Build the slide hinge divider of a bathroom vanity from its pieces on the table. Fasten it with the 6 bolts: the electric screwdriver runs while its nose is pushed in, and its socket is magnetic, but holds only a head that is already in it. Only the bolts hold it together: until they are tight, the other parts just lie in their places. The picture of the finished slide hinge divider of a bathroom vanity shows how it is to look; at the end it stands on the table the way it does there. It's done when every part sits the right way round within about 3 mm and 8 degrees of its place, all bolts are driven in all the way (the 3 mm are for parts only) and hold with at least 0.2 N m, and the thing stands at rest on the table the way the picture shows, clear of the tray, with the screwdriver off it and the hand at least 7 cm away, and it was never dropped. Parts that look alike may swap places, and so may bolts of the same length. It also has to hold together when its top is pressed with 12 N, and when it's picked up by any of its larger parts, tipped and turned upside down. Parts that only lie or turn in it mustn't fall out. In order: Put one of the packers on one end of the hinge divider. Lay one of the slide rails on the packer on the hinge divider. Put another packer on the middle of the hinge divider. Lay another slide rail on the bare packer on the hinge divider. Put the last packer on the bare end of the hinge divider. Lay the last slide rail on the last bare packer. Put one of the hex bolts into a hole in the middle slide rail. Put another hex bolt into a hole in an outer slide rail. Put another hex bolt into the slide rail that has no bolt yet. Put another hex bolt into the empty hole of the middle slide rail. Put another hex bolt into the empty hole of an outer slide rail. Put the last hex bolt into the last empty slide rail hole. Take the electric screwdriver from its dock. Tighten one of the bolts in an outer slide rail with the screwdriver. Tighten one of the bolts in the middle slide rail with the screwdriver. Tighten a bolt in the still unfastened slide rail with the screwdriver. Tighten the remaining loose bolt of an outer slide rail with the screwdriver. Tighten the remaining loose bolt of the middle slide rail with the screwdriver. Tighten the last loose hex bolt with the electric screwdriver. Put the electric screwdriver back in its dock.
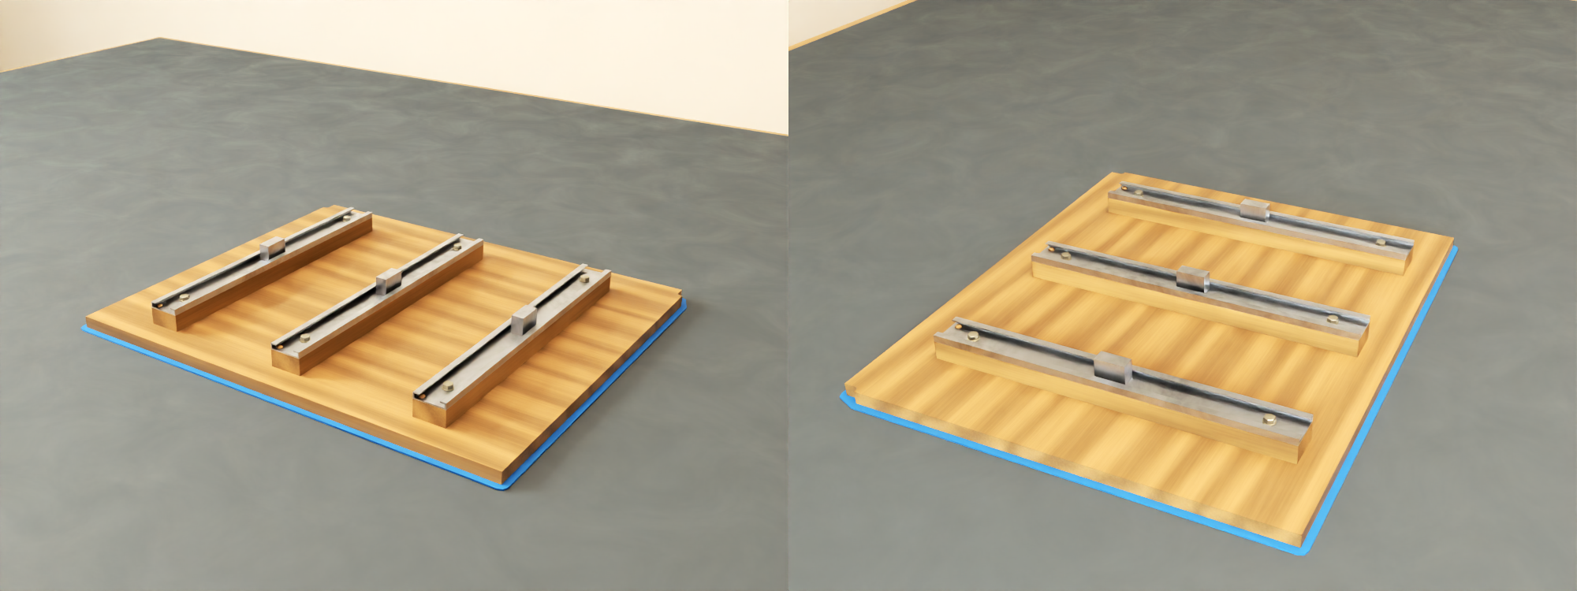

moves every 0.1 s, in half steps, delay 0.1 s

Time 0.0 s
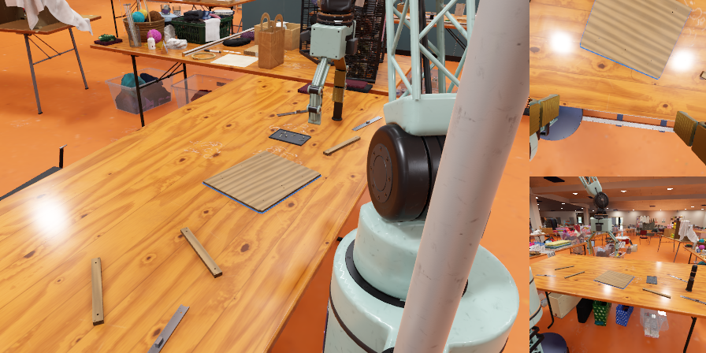C530 R543610523499600500546500589176e549432453

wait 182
R500500500500500500460
R492502494500502500460
R481504487500502500460
R461504474500504500460
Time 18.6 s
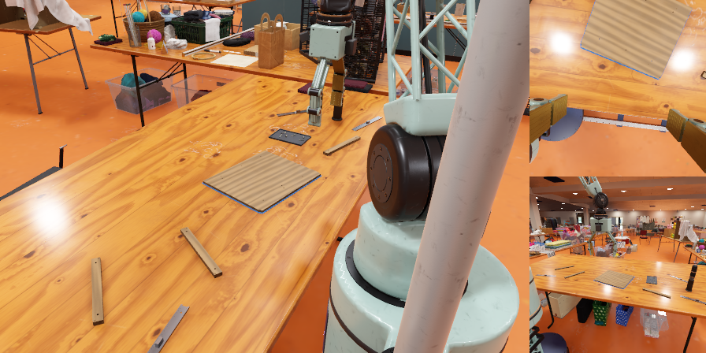C530 R542611523499600500547500588151e549432453

R443504463500508500460
R429508453500512500460
R422512444500512500460
R422510444499512502460
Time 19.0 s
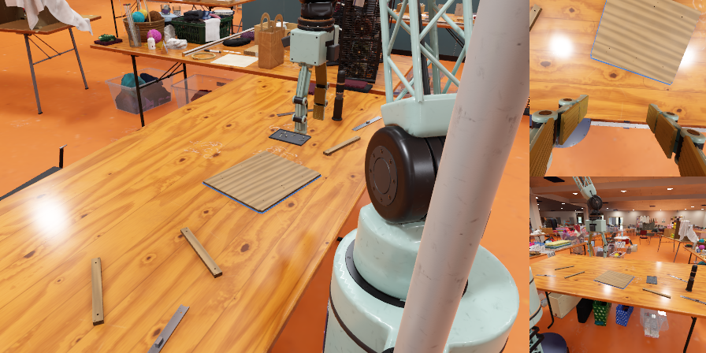C530 R526613512501600501554499584086e540430448

R422508442499512502464
R422510442499512504500
R415512440497512505500
R414510438497512505500
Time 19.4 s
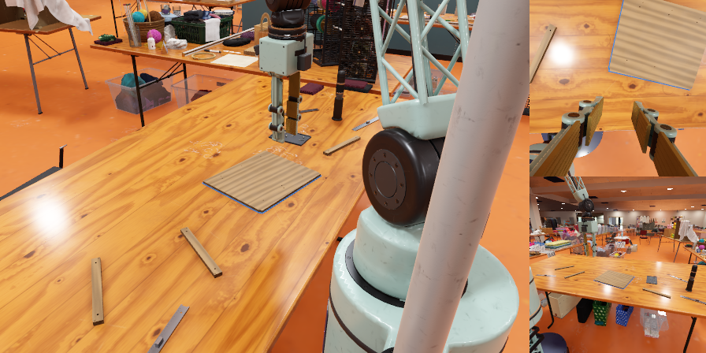C530 R511614501501600502561498579050e533429444

R412510437497512503500
R414510438497512505500
R415512442495512506500
R418512444495512506500
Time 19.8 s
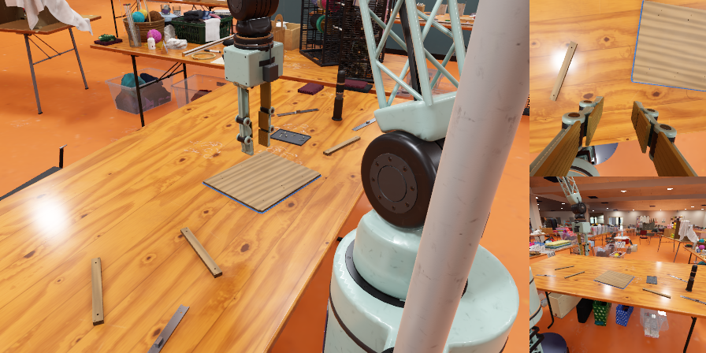C530 R492617487501600503568497573050e522429438

R416512444495512506500
R417512442497512505500
R417514440497512505500
R417514440495512506500
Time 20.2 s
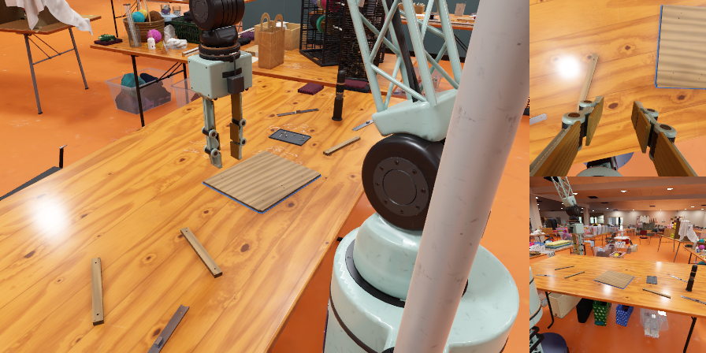C530 R473619474501600503575498566050e511431434

R415512442495514506500
R416508444495514506500
R416506444497512503500
R418508444497512503500
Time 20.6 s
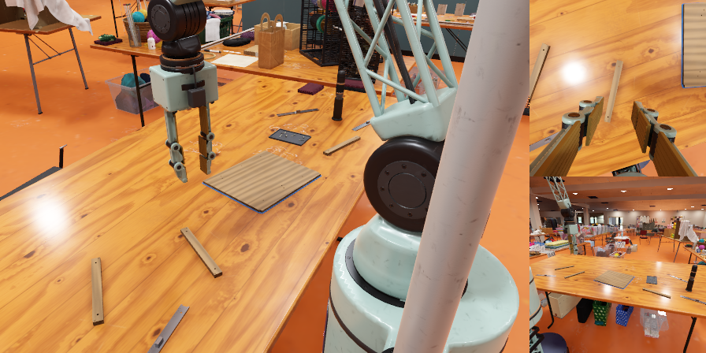C530 R453622460501600502582498557050e496434426

R417512440495512506500
R415514440495512506500
R415516440497512505500
R415516440497512505500
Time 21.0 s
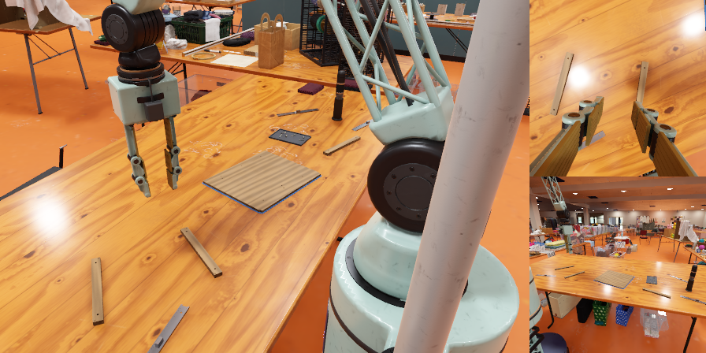C530 R437624448501600502586498550050e487436421

R417516440497512505500
R415516442497512503500
R418516444495512504500
R418512445495512506500
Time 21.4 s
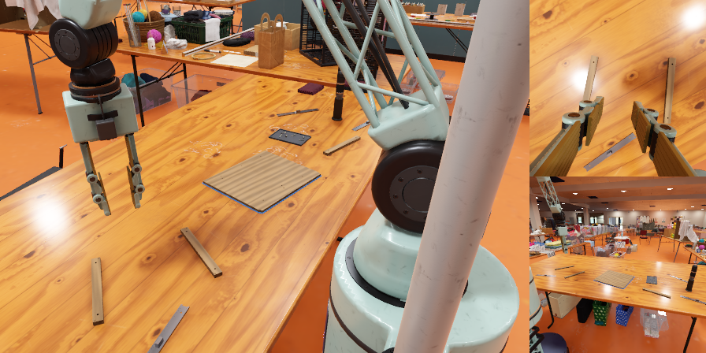C530 R416628434501600502591499541050e472443413

R423510448497512505500
R439508458497508505500
R462506470497506503500
R483500484
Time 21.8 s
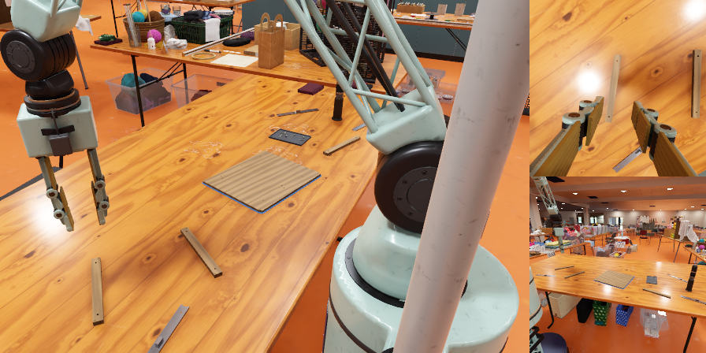C530 R404630425500600502594499535050e465446408

hold
hold
hold
hold
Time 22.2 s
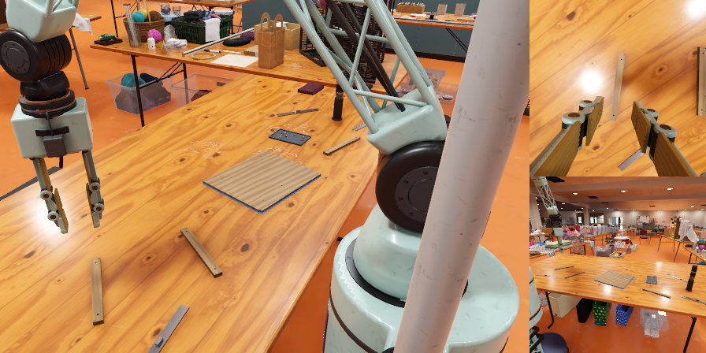C530 R403630423499600501594500534050e464447407

hold
hold
R500504500
R500512500e500512500
R500526500e502526499
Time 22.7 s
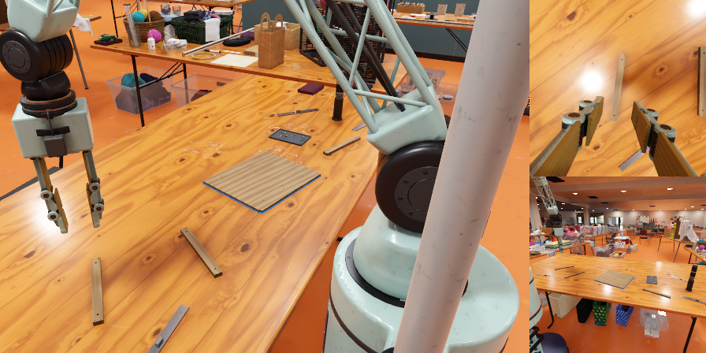C530 R403630423499600501594501534050e464448408

R500538500e502538499
R498546501e502546499
R500554500e502556499
R500562500e504564499
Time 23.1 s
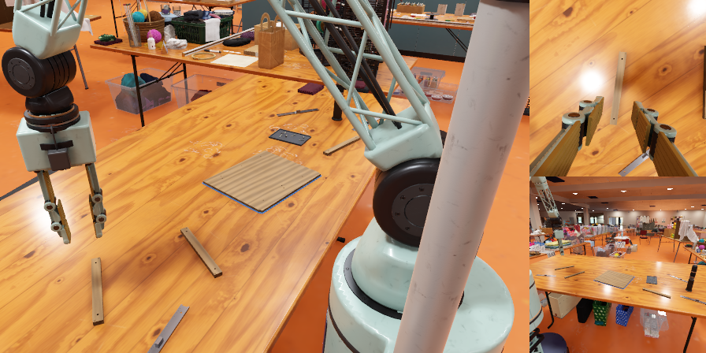C530 R403638423499600500594501534050e464454408

R500566500e508570498
R500568500e513576496
R500568500e521580494
R500562500e527580492
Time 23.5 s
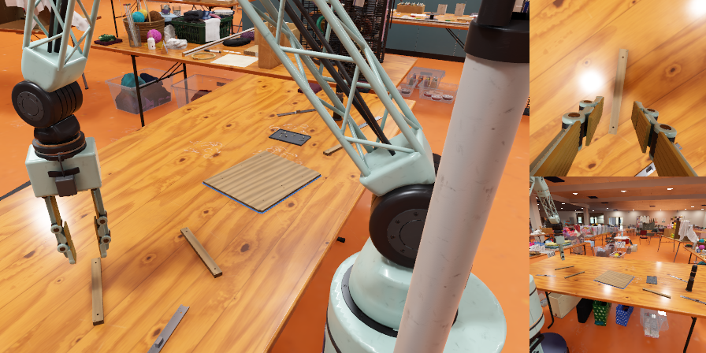C530 R403654423499600501594501534050e460470409

R500554500e534576489
R500546500e538570488
R500536500e540560488
R500522500e538548488
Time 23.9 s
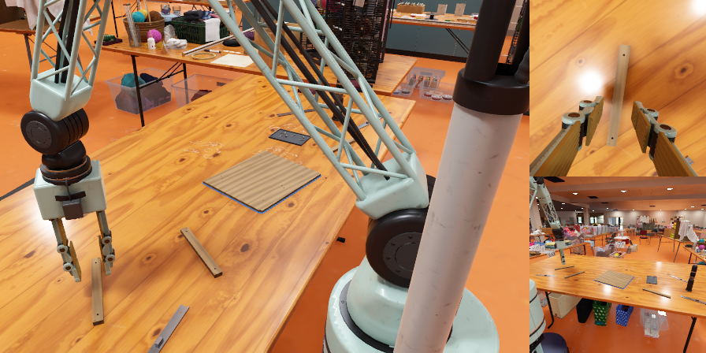C530 R403665423499600501594501534050e460478409

Re534532489
Re525520492
hold
hold
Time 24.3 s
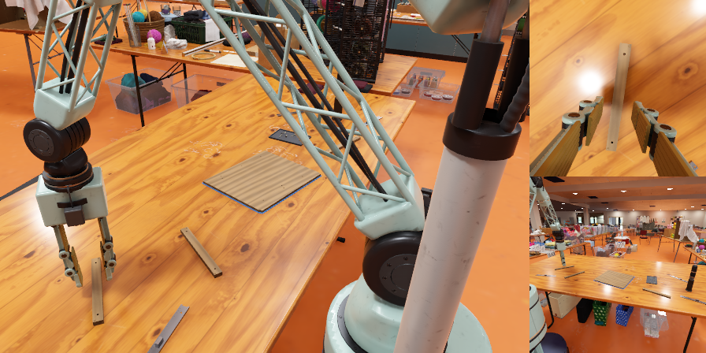C530 R403667423499600501594501534050e464484407

hold
hold
hold
hold
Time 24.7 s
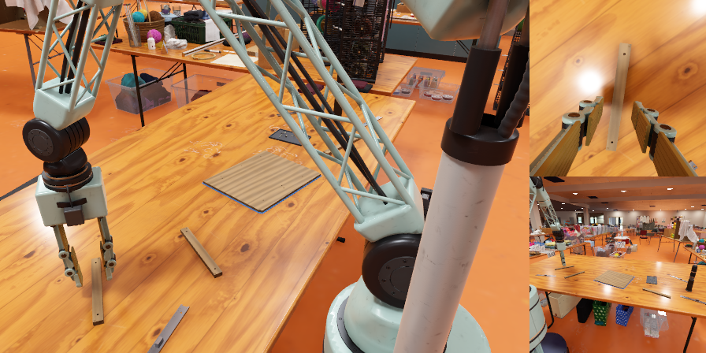C530 R403667423499600501594501534050e464484407

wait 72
R500500500500500500488
R498508501
R499518502
R497528505
R497536505501498502500
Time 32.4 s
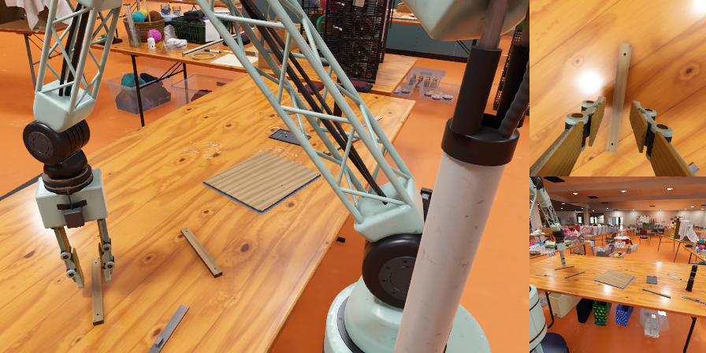C530 R402670424499600500594501534038e462486408

R497536503
R498524501
R500512500
R501508502
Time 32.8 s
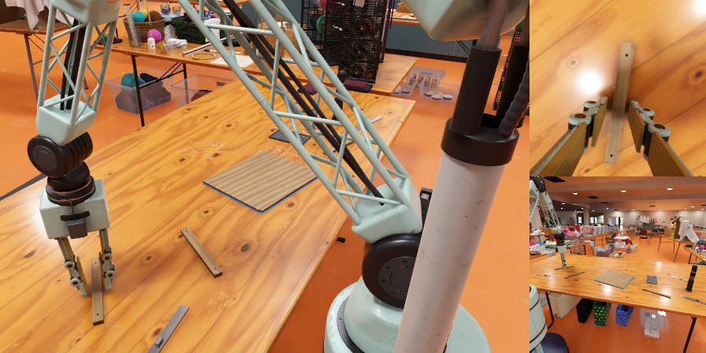C530 R402676424499600501594501535038e458489410

hold
R500502500
R500502500500500500462
hold
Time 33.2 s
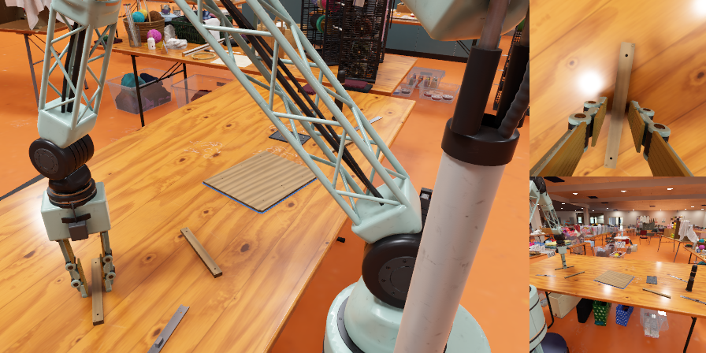C530 R402677425498600501594501535038e458490410

hold
hold
hold
hold
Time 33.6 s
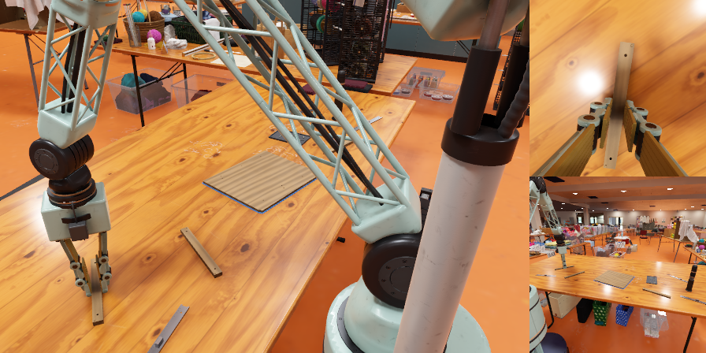C530 R402677425498600501594501535020e457490410

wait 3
R500496500
R500490500
R500476500
R499462498
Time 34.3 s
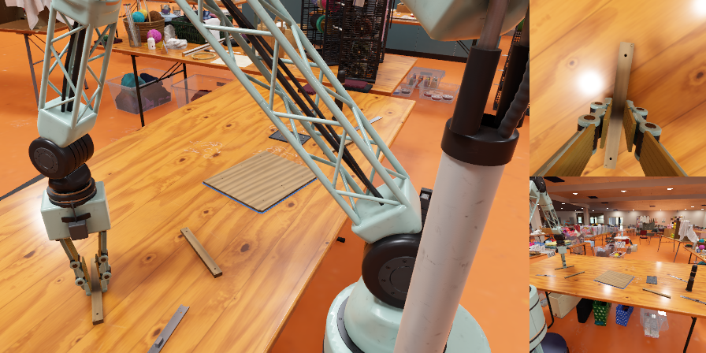C530 R402676425498600501594501535020e459488410

R500450500
R501444502
R502450501
R502466499
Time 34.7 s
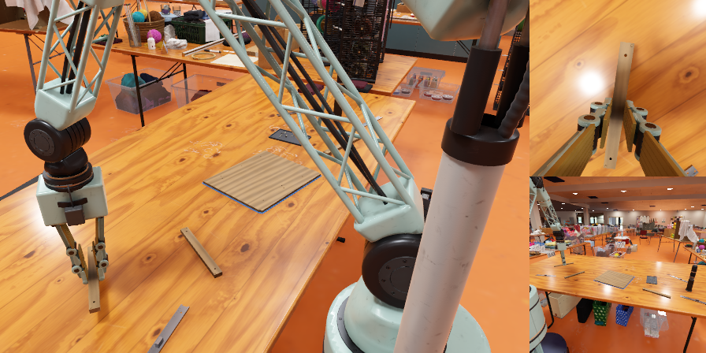C530 R402665425498600501594502535020e467482407

R500484500
hold
hold
hold
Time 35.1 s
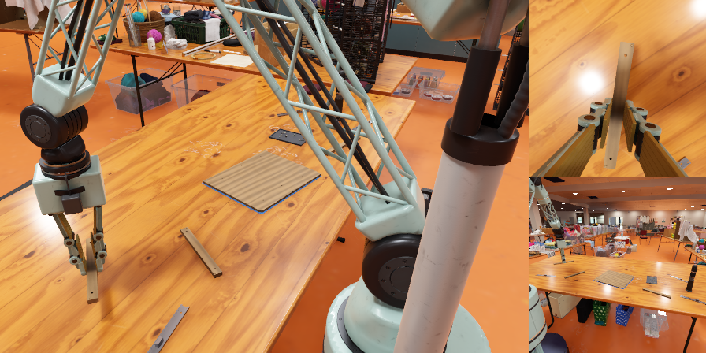C530 R402661425499600501594501535020e469481407

hold
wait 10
B500499500
B500493500
B500485500
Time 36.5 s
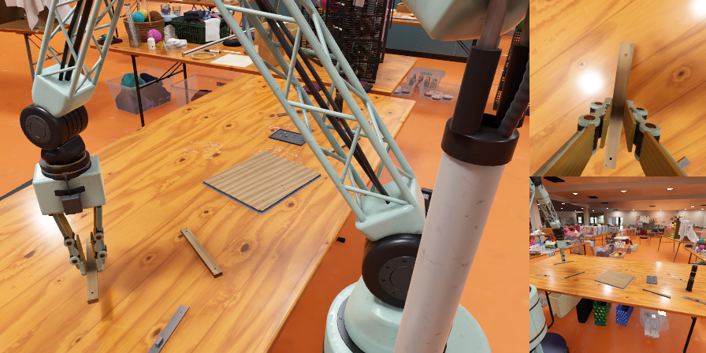C530 R402661425499600501594501535020e469481407

B500477500
B500470500
B500462500
B500456500
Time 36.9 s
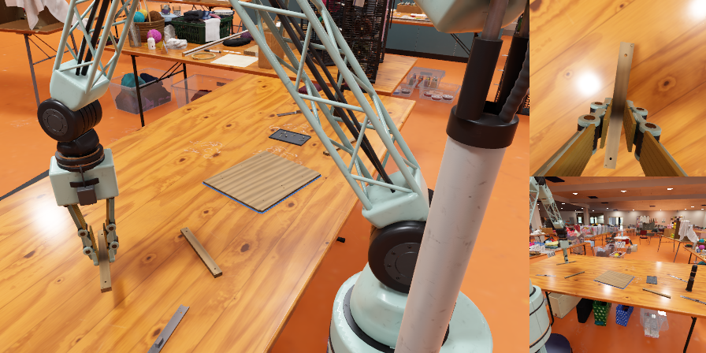C530 R408661437499600501594501535020e475481419

B500450500
B500445500
B500441500
B500438500
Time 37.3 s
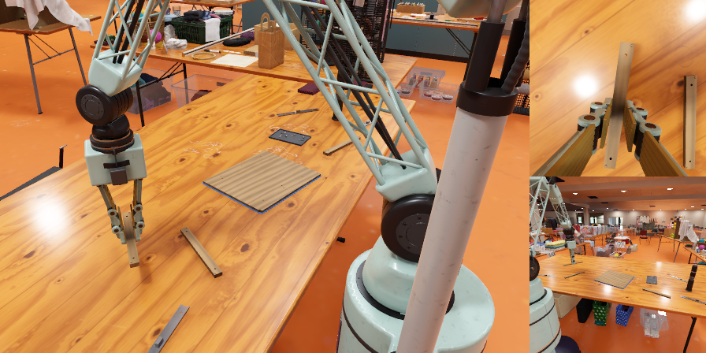C530 R418661455499600501594501535020e483481434

B500436500
B500434500
B500434501
B500435501
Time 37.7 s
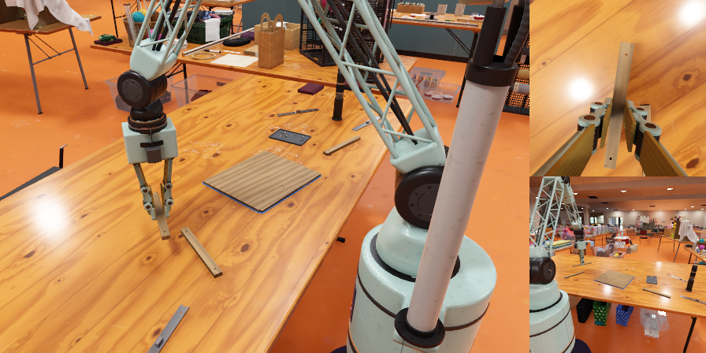C530 R433661483498600500594501535020e499481466

B500437500
B500440500
B500443500
B500448500
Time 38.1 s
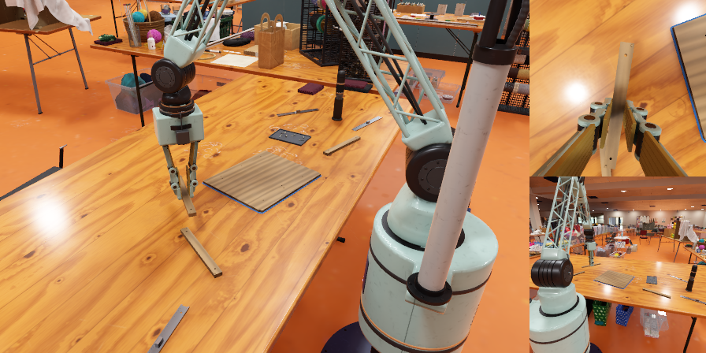C530 R445661507498600500594501535020e511481489

R500500500502500499500 B500453500
B500460500
B500467500
B500474500
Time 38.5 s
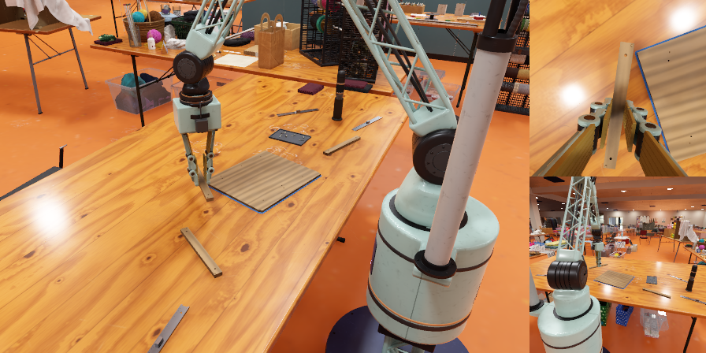C530 R453661523498600501594501535020e519481505

B500481500
B500489500
hold
hold
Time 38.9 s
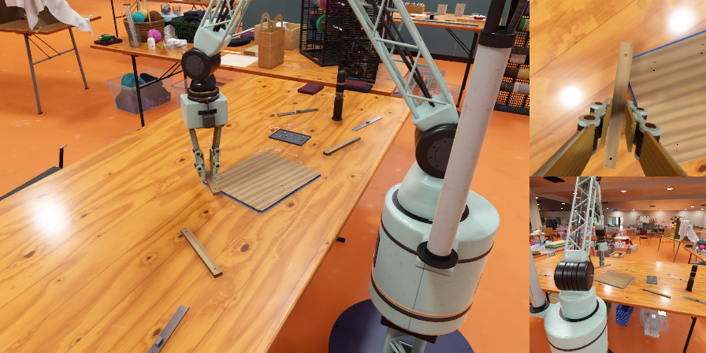C530 R456661528498600501594501535020e522481510

hold
hold
hold
hold
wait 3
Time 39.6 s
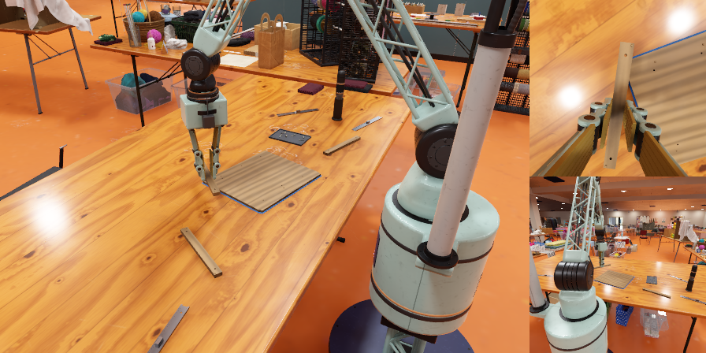C530 R456661528499600501594501535020e522481510

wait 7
R502498499
R504488501500498500500
R514478504500492500500
R533466511500482500500
R553466517500470500500
